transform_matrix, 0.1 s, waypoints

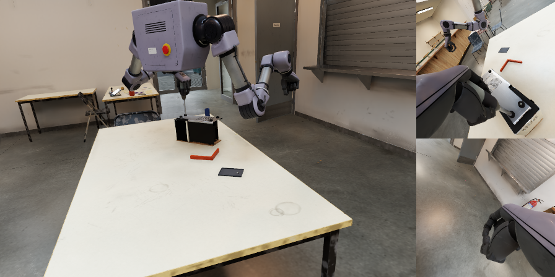R 482 -328 312, 0 0 -100, 100 0 0, 0, tips 15 41 108, 21 50 109, 5 44 69, -12 41 61, -27 38 56. L 391 336 310, 1 -3 -100, 11 99 -2, 25, tips 15 -21 124, 22 -61 125, 5 -60 125, -12 -43 56, -28 -40 51. Base. Camera -874 -878 591, 73 60 -33, 61 -79 -7
right matrix: 0.003 1.000 0.005 0.482 1.000 -0.003 0.001 -0.328 0.001 0.005 -1.000 0.312; gripper: 0.000; thumb: 0.015 0.041 0.108; index: 0.021 0.050 0.109; middle: 0.005 0.044 0.069; ring: -0.012 0.041 0.061; little: -0.027 0.038 0.056
left matrix: -0.994 0.113 0.008 0.391 0.113 0.993 -0.026 0.336 -0.011 -0.025 -1.000 0.310; gripper: 0.025; thumb: 0.015 -0.021 0.124; index: 0.022 -0.061 0.125; middle: 0.005 -0.060 0.125; ring: -0.012 -0.043 0.056; little: -0.028 -0.040 0.051
base: 0.000 0.000 0.000

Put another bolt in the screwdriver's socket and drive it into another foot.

right matrix: 0.003 1.000 0.005 0.482 1.000 -0.003 0.002 -0.329 0.002 0.005 -1.000 0.312; thumb: 0.016 0.041 0.108; index: 0.021 0.049 0.108; ring: -0.012 0.041 0.060
left matrix: -0.994 0.112 0.020 0.391 0.111 0.993 -0.036 0.336 -0.024 -0.034 -0.999 0.308; gripper: 0.010; thumb: 0.019 -0.062 0.108; index: 0.020 -0.041 0.116; middle: 0.005 -0.041 0.114; ring: -0.012 -0.042 0.056; little: -0.027 -0.039 0.052
